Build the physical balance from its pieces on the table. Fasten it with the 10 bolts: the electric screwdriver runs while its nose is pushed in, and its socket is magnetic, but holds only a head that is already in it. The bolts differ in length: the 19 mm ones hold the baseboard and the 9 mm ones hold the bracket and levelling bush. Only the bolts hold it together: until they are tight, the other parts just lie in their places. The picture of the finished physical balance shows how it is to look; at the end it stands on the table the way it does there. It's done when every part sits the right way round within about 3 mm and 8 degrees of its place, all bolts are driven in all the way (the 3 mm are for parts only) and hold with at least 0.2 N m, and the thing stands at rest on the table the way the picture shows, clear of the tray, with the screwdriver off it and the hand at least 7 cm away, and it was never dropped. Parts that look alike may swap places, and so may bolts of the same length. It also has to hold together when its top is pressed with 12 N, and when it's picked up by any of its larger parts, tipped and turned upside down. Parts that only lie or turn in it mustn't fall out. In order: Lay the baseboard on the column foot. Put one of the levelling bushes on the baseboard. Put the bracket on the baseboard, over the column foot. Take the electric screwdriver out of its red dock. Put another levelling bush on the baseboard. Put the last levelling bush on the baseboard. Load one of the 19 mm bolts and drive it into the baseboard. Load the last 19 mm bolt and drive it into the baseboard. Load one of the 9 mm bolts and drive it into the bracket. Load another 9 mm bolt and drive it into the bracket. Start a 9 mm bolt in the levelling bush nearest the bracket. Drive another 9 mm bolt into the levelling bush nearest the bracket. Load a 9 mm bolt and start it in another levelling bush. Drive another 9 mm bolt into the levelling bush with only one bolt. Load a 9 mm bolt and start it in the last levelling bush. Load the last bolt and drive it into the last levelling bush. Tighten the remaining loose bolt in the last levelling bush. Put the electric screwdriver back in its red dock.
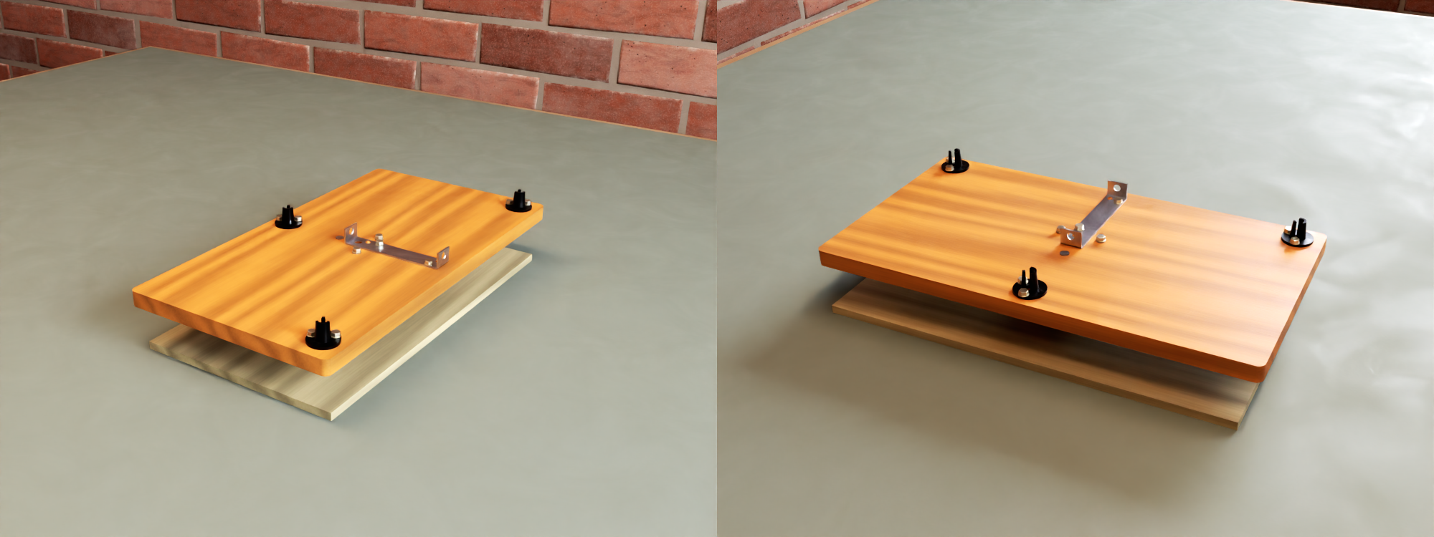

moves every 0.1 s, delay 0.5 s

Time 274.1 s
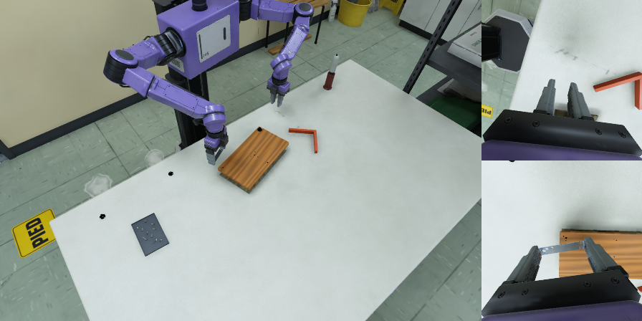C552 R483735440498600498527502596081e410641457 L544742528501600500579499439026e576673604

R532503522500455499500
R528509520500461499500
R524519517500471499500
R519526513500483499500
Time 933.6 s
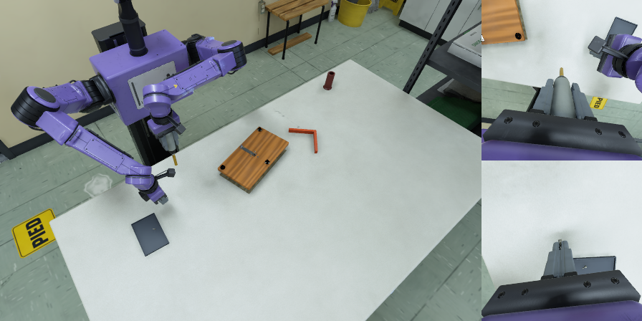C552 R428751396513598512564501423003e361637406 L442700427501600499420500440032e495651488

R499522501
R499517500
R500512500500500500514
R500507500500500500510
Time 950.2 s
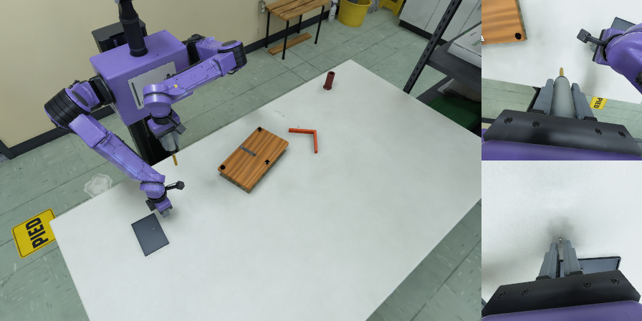C552 R427766390499600502563502422013e382642407 L442700427501600498420499440032e495651488

hold
hold
hold
hold
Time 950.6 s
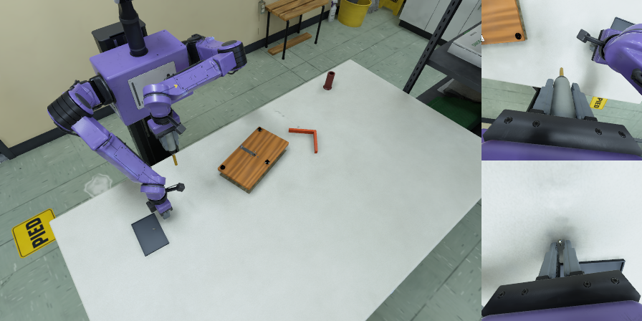C552 R427768390499600502563502422013e382642407 L442700427501600498420499440032e495651488

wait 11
R500500500500500500497
R500500500500500500509
R500500501500500500497
R500500501500500500497
R500500501500500500497
R500500500500500500497
hold
hold
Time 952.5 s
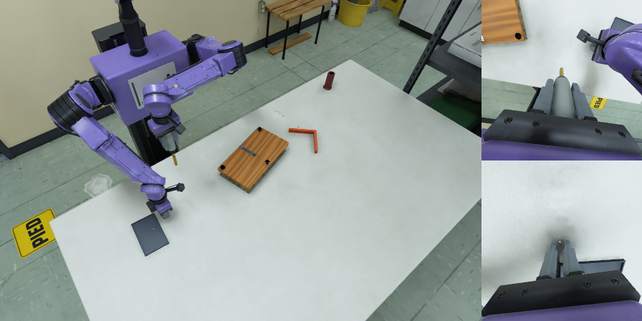C552 R427768390499600502563502422010e382642407 L442700427500600498420499440032e495651488

hold
hold
hold
hold
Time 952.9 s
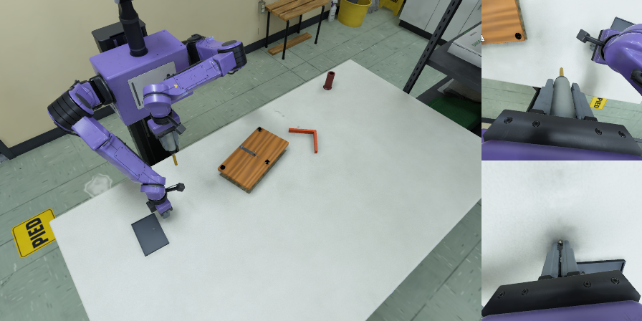C552 R427768390499600502563502422004e383642407 L442700427501600498420499440032e495651488

hold
hold
hold
hold
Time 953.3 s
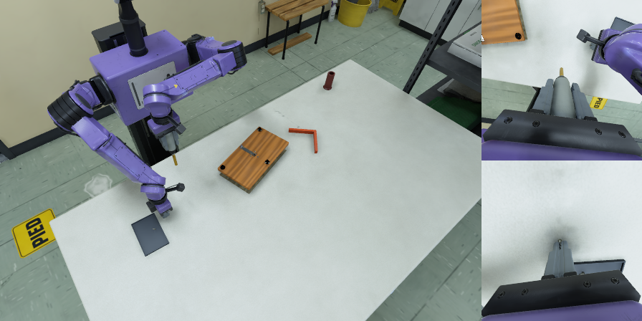C552 R427768390499600502563502422002e383642407 L442700427501600498420499440032e495651488

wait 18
R500495501 L500497500
R499486502 L499494501
R500480505502500497500e481490500 L499493501
R502480511507500491500
R504483516511500485500
R504487520515500481500
R505488523516500479500
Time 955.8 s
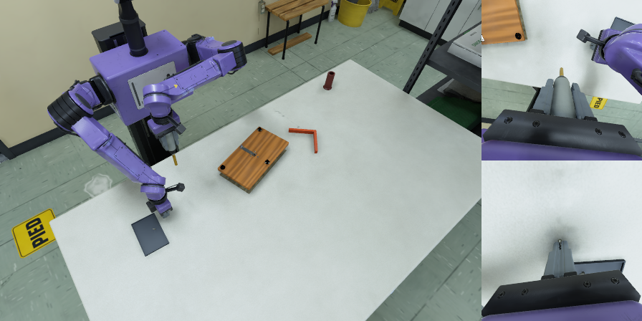C552 R427767390499600502563502422002e382641408 L442700427500600498420499440032e495650488

R506489525517500479500
R506488525517499479500e439538487
R505487525517499479500
R504487524517500479500
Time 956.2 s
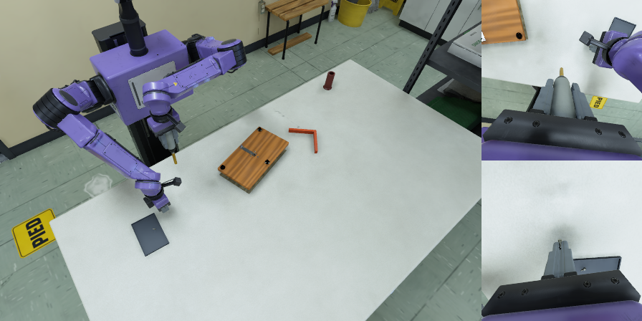C552 R428760395511599510563501422002e367641404 L442698427500600498420499440032e495650488

R504487524518500479500
R505487523518500479500
R505486522517500479500
R505486521517500479500
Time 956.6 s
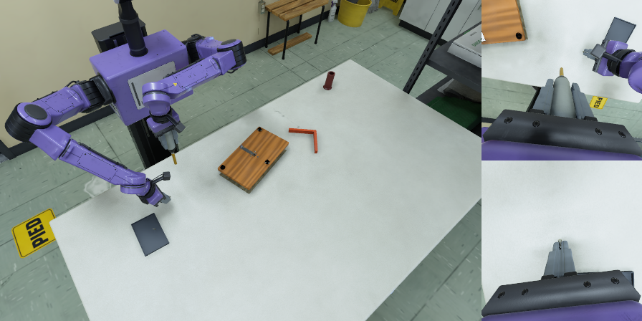C552 R431756404536588530564500423002e345653399 L442698427500600498420499440032e495650488

R506486520517500479500
R508487520517500478500
R510488519517500478500
R512489517517500479500
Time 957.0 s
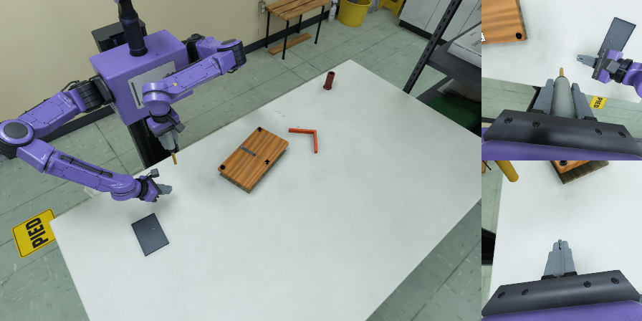C552 R433751413557567547564500423002e330668400 L442698427501600498420499440032e495650488

R514490515516500480500
R513492512514500483500
R511494510511500487500
R507496507507500492500
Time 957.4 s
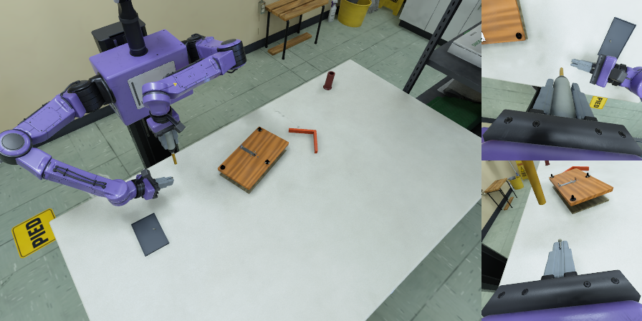C552 R436746420569543558564499423002e326677401 L442698427501600498420499440032e495650488

hold
R500499502501500498500
R500500501
hold
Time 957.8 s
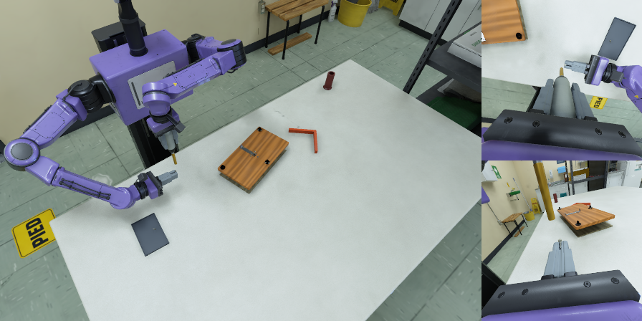C552 R441741426577510563564499423002e330686400 L442698427501600498420499440032e495650488

hold
hold
hold
hold
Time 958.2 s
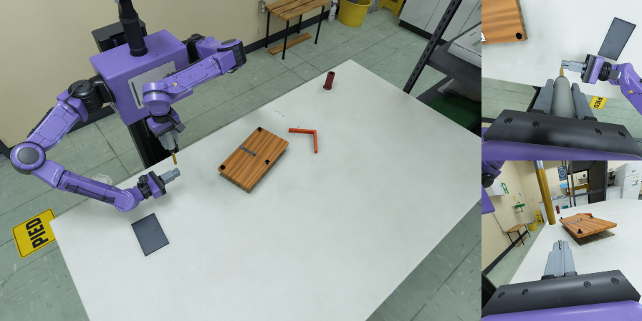C552 R442741427577503564564499423002e331687399 L442698427501600498420499440032e495650488

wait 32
L501506500
L501513499
L502516498
L502513498
L501509499
R500499500 L501507500
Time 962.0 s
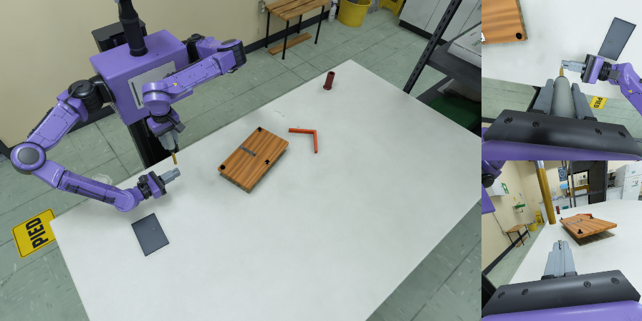C552 R442741427577503564564498423002e332687399 L442698427501600498420499440032e495650488

L500506500
L500506500
L500506500
L500507500
